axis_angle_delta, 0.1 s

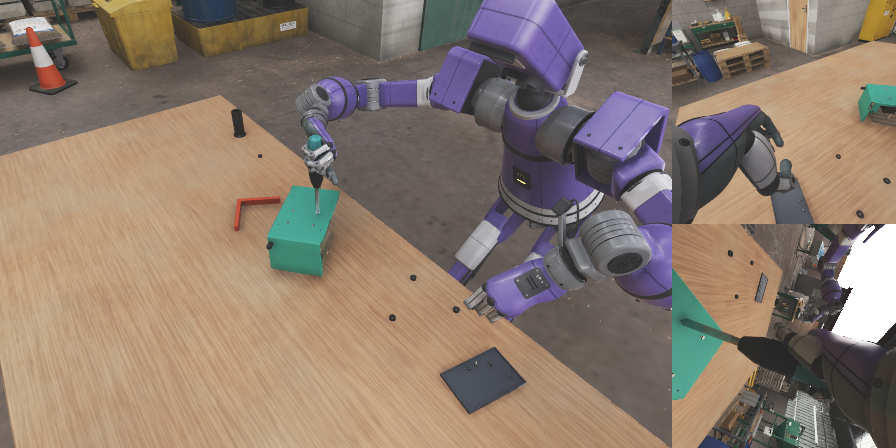R 552 -249 275, 89 29 -34, -32 95 0, 0, tips 65 96 78, 20 35 85, 5 31 77, -12 23 56. L 501 237 258, -18 -39 -90, -97 22 9, 13, tips 17 -27 106, 18 -66 108, 7 -44 74, -10 -40 66. Base. Camera 998 476 845, -45 -61 -65, -80 60 0

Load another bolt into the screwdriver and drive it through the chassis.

right position: 0.0 0.0 -0.1; rotation: -0.45 0.89 0.05 0.3; thumb: 0.0 -0.1 0.2; index: 0.1 0.0 -0.9; middle: 0.0 0.2 -0.8; ring: 0.0 0.5 -0.5
left position: 0.0 0.0 0.0; gripper: 1.2; thumb: 0.0 0.0 0.0; index: 0.0 0.0 0.0; middle: 0.0 0.0 -0.1; ring: 0.0 0.0 0.0
base: 0.0 0.0 0.0
